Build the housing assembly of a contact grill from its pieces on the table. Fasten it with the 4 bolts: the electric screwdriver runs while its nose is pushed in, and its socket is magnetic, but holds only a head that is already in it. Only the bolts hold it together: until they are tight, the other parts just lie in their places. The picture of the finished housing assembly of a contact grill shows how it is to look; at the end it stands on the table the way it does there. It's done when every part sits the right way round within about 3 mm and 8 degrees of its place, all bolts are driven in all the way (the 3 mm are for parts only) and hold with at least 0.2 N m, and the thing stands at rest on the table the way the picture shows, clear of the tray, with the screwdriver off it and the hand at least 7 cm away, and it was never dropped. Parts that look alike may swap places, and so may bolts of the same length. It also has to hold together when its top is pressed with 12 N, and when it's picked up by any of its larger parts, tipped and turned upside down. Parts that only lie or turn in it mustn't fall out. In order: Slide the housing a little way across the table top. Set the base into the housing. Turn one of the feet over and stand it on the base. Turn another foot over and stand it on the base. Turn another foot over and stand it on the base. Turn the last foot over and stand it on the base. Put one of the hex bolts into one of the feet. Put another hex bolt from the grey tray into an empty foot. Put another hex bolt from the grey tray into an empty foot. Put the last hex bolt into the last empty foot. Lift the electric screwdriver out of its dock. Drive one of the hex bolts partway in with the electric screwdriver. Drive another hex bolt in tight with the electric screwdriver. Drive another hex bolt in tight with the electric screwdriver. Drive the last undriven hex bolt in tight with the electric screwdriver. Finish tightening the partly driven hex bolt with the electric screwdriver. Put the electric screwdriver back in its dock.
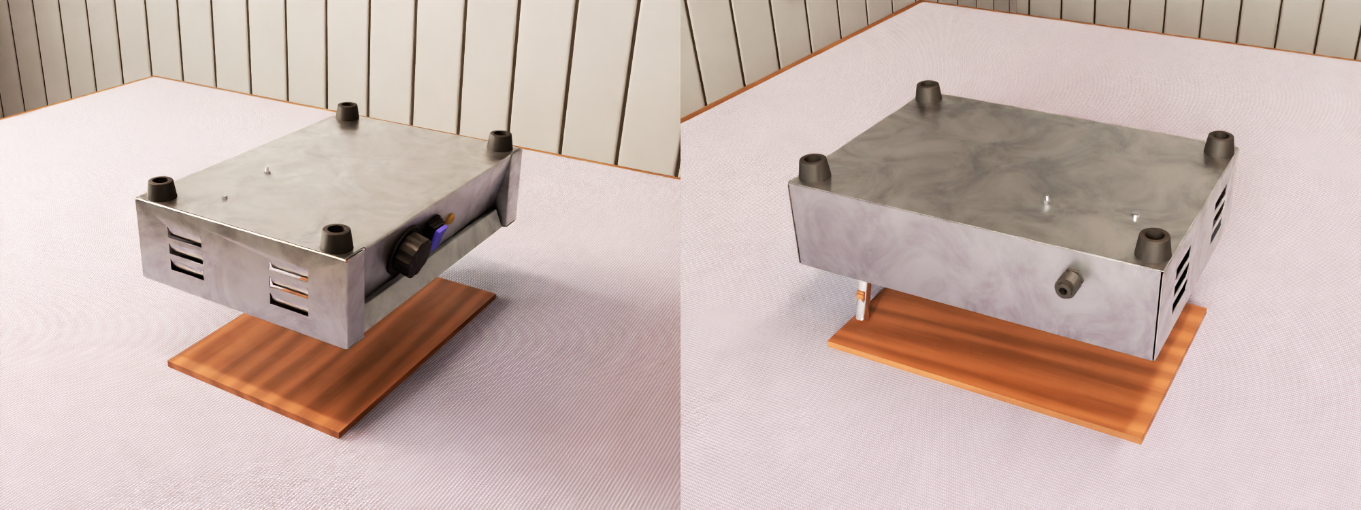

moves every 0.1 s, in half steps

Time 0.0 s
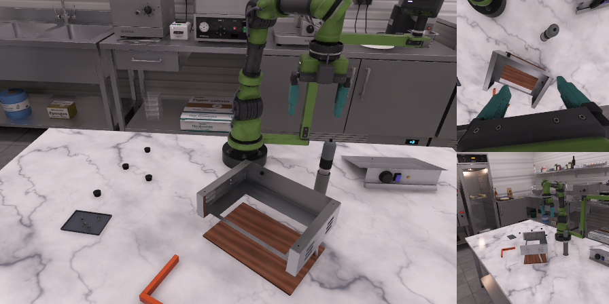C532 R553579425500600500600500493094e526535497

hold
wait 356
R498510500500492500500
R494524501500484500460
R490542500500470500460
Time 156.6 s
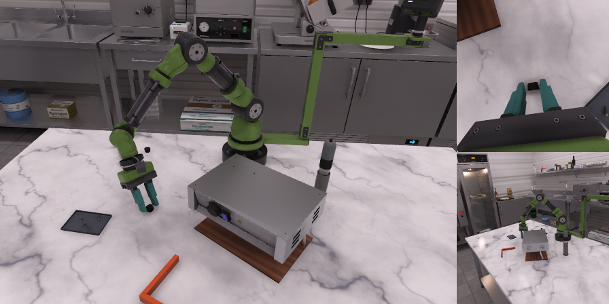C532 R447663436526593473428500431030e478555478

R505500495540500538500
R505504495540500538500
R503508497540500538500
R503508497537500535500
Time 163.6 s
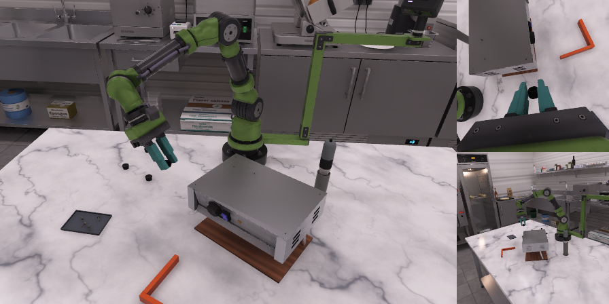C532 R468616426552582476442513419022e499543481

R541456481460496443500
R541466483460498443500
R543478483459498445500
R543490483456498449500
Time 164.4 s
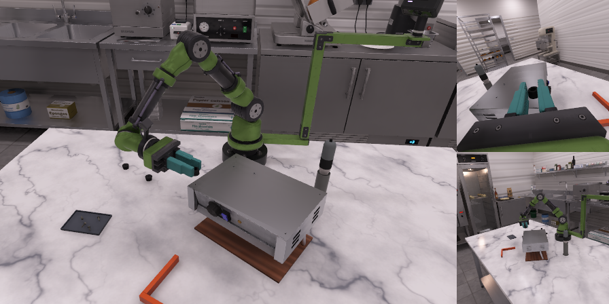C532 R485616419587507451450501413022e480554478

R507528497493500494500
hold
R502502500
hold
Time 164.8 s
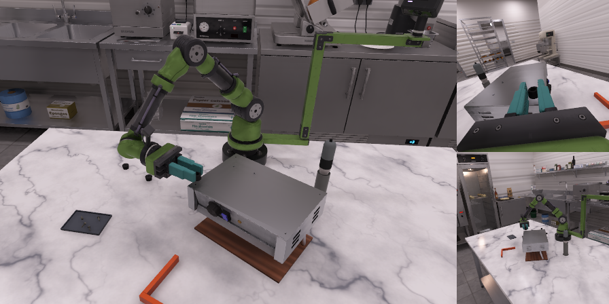C532 R486618419587505450450500413022e477556477

R500500500
hold
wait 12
R500504500
R502512499499500498500
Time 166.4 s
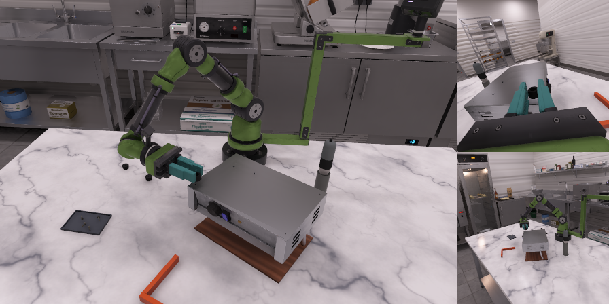C532 R486619419587505451450500413022e477557477

R502520499
R500520498
R498514500
hold
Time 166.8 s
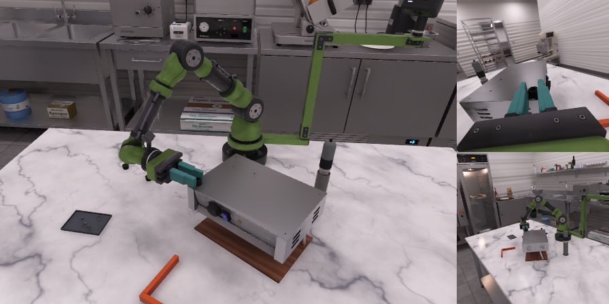C532 R486622418587504451450500413022e475559475

R500502500500500500514
R500502500500500500511
hold
hold
hold
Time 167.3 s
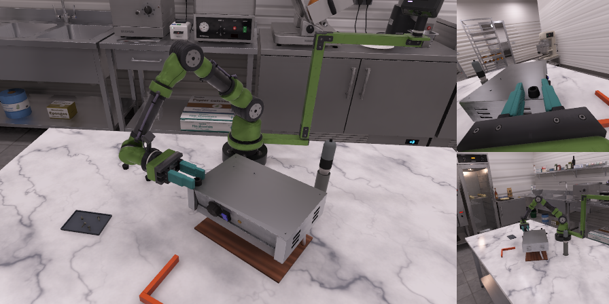C532 R486622418587504451451500413036e475559475

hold
hold
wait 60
R500490502502500500500
R499468504
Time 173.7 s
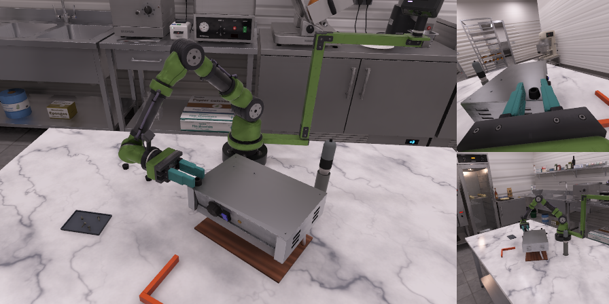C532 R486621419587504451450501413033e475559476

R501450515514494503500
R502438535533486508500
R500438553550482514507
R495444565558482515500
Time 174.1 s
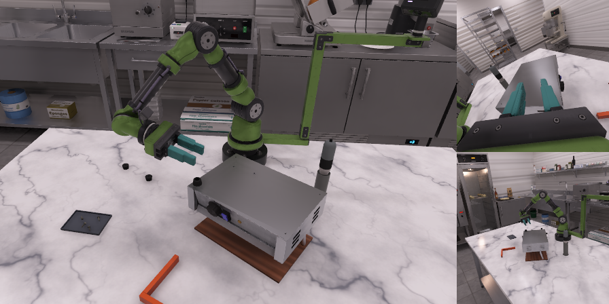C532 R486607428590524464458522412033e485549482

R487454573561482518500
R478464577563484521500
R471476580562486525500
R463490582561488529500
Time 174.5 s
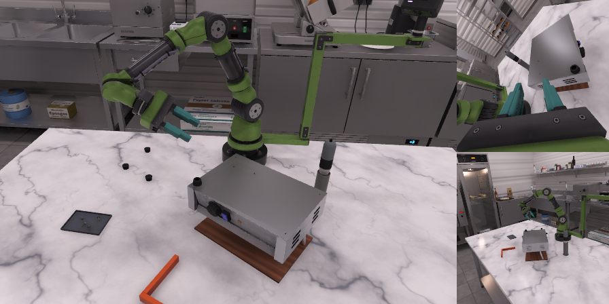C532 R482601443587547487461551424040e492543488

R452502581560492532500
R443512577558494534500
R433522577555494537500
R427534577554496543500
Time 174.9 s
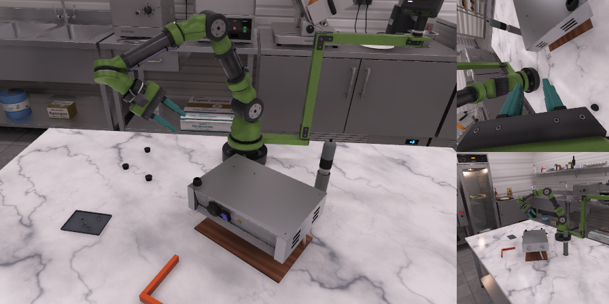C532 R467604462569570520445568452040e492542490

R421544574549498546500
R418550569543500547500
R418558561539500546500
R416564552533500545500
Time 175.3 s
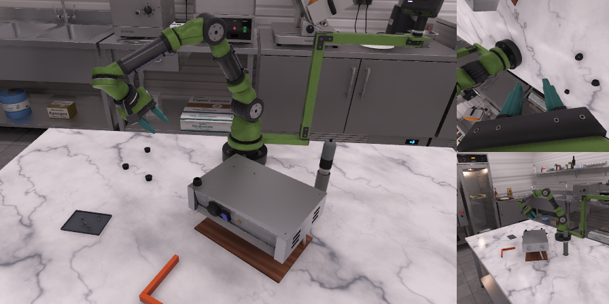C532 R450615477543579544422557473040e491544486

R415570546528500546500
R418576543525498545500
R421578539521498544500e475520484
R423578531517498543500
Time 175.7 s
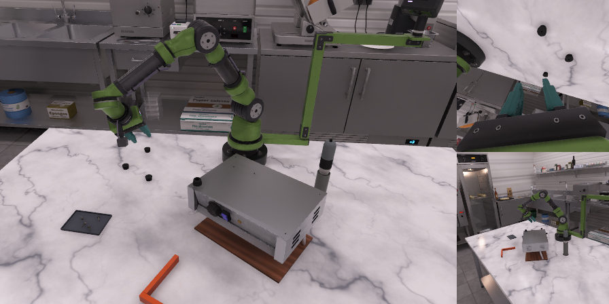C532 R432631486516580558407532481040e486548482

R426580526513498540500
R431582525509498539500
R438580520508498535500
R448572513508498528500
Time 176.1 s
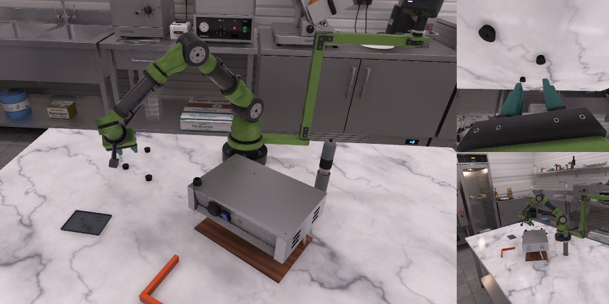C532 R417648491495576565402508482040e479556476

R463562508504498519500
R481554504501498513500
R491540502
hold
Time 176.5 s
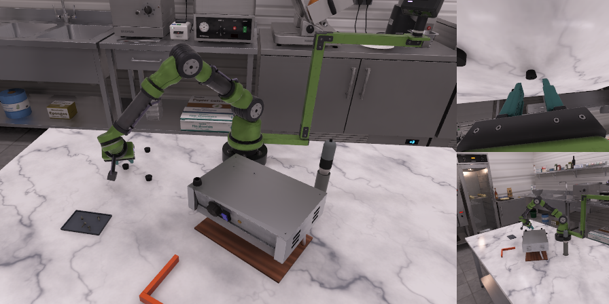C532 R413658492488574566402500482040e475562472

R500504500
hold
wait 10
R500508500
R500520498
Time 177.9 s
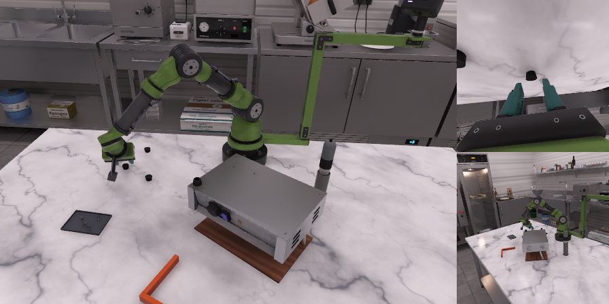C532 R413659492488574566402500482040e474563471

R500526498e488512499
R500522500
R501514502
hold
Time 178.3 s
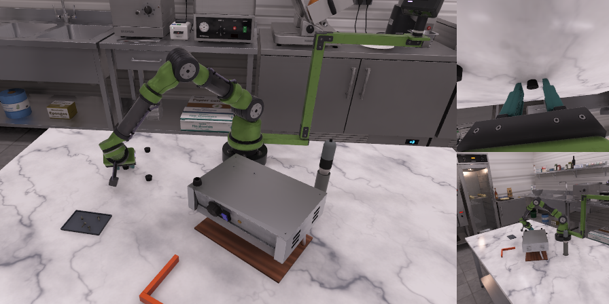C532 R414663492488574566402500482040e472565471

R500502500
R500500500500500500477
R500500500
hold
hold
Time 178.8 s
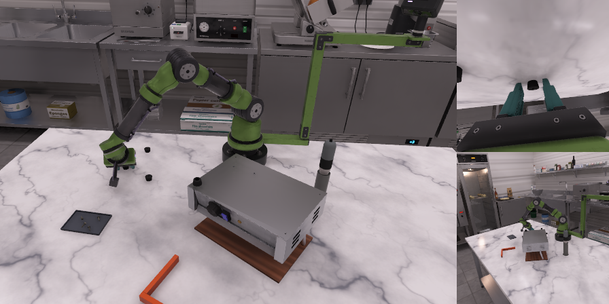C532 R414663492488574566402500482035e472565471

hold
hold
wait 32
R505492497499500498500
R512476493496498493500
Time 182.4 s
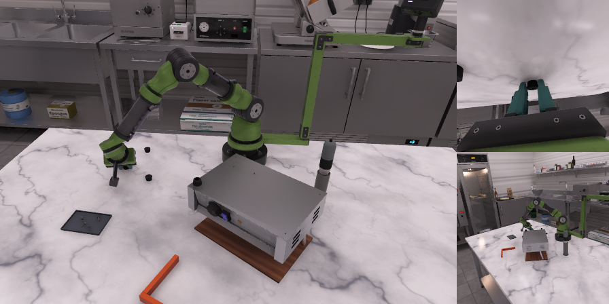C532 R414663491488575566402501481023e473564471

R529470482486498480500
R555476468474498463500
R573482451464494453500
R576486438456492451500e510472537
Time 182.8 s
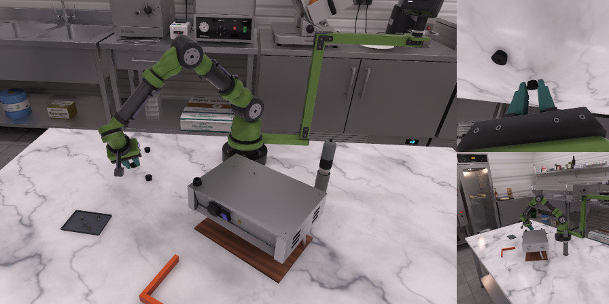C532 R425657484506586551405521476023e475557479

R570488428451490454500e512480519
R564490418446488459500e512486509
R557496413442486466500e507492504
R548502408439486471500e500498502
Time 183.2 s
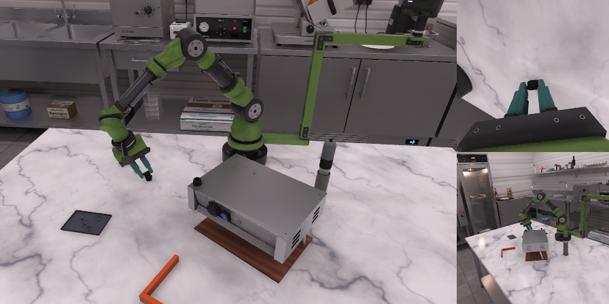C532 R439655467531594516417535456023e478553482

R539506404436488477500e491504504
R529510402434488485500e486512499
R518514406436490491500e484518490
R508520412439492496500e479526485
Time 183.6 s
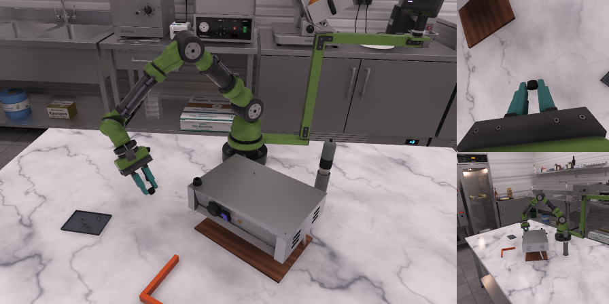C532 R446657446544587475426518435023e475556481

R501526433451496501500e476528486
R499532461469498501500
R500526482485500501500e486520489
R499512494
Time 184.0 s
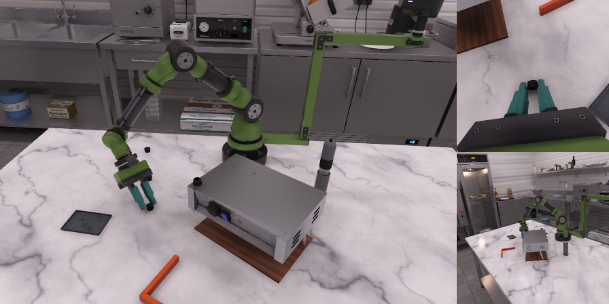C532 R446663436544577455428501431023e471561479

R500504500
hold
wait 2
R500500500500500500514
R500500500500500500508
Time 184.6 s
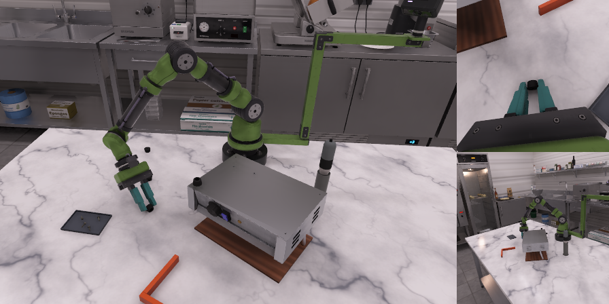C532 R446663436544577455428501431023e471561478

hold
hold
hold
R502500499510498511500
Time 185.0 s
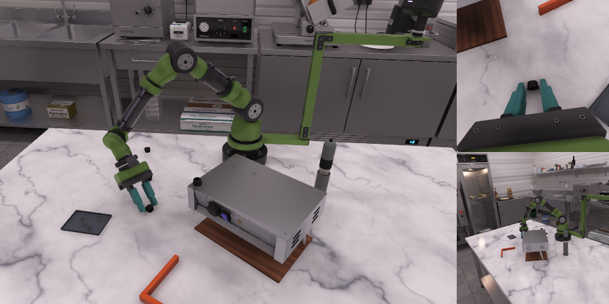C532 R446663436543578456428501431031e471561478

R503498497520498521500
R503498495530500530500
R504498493537500535500
R506498493538500538500
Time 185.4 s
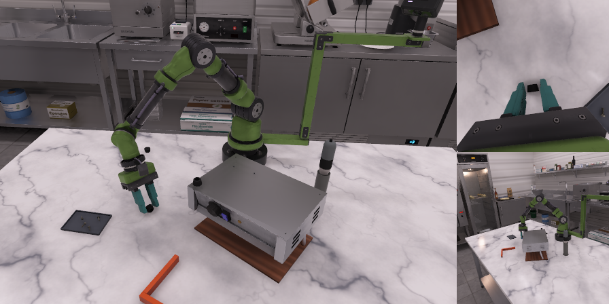C532 R447663435523595477428500430031e483555472

R507502497540500538500
R505506497540500538500
R503508495539502536500
R503506495534502532500
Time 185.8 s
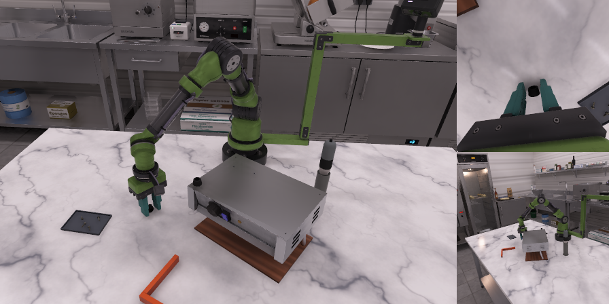C532 R448664434495600506428501431031e500555460

R503504497527500527500
R500502498515500514500
hold
R500502500500500500500
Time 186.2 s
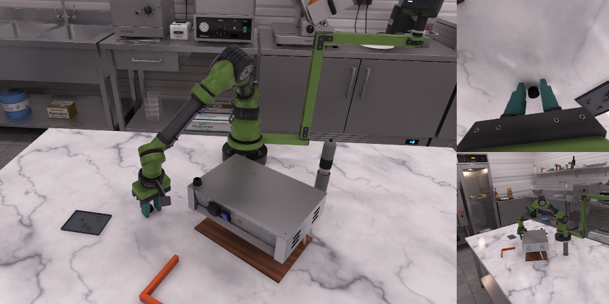C532 R448664433486598516428501431031e508558454

R502502500
hold
hold
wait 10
R498502501500500500486
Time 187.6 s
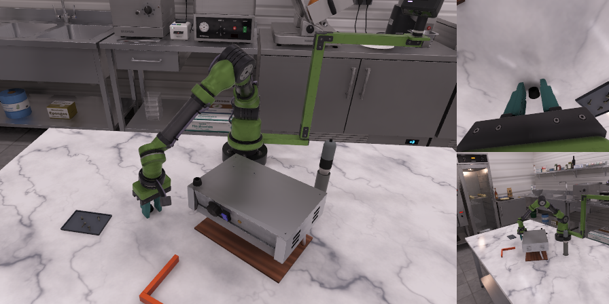C532 R448664434486598515428501431031e508558454

hold
R500500500
hold
hold
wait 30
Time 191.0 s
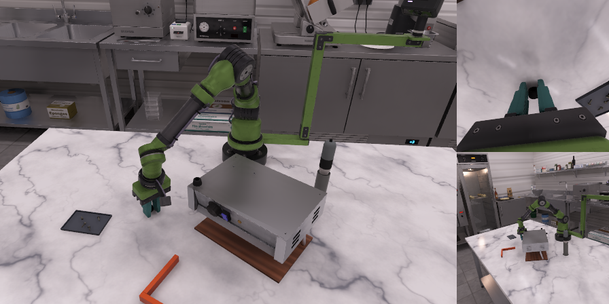C532 R448665434486598515428501431022e508558454

R500494500
R500474500
R502452499499496494500
R512430491496490481500
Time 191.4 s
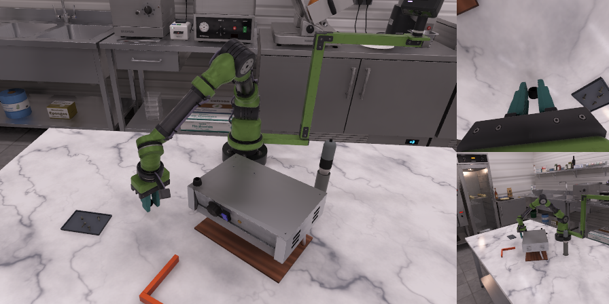C532 R449657433490598514430503429022e509556457

R524416485495486468500
R539408482491484457500
R551406485487482448500
R560414489483482441500
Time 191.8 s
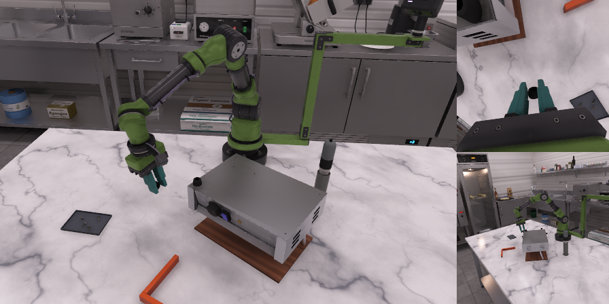C532 R458637430522597507443518420022e504549467

R565424495480484436500
R568436497476488435500
R571444504474490436500
R575450511474490436500
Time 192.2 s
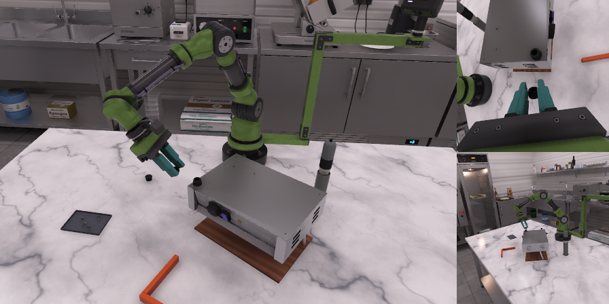C532 R473623430564577495462525411022e496548473

R578456518471492438500
R583462523469494439500
R589468531468494441500
R591476544468494445500
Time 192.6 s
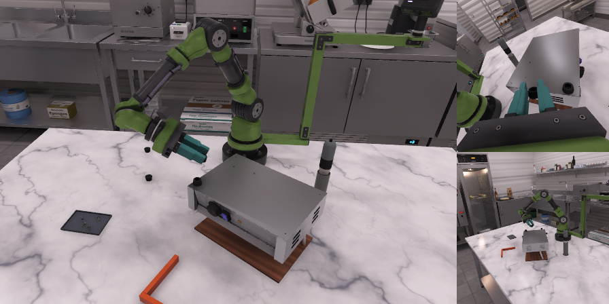C532 R492615436591539484476517404022e492546479

R588486553467496449500
R583496558469498458500
R571508556476500470500
R549520538484500482500
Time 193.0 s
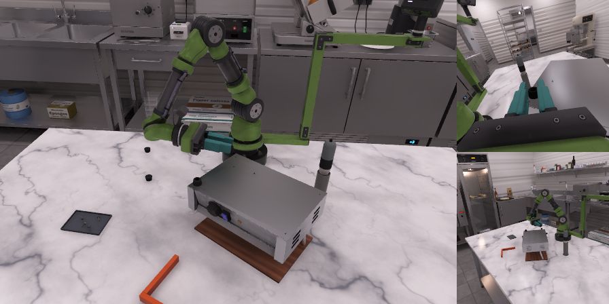C532 R508615448597509479479502402022e489545484

R528524521490500489500
R512516511
hold
hold
hold
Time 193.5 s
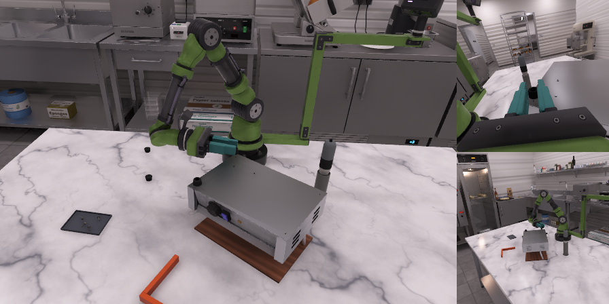C532 R510617450598506479479500402022e487547483

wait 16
R502510500500500498500
R504520501
R502520500499500498500
R500516500
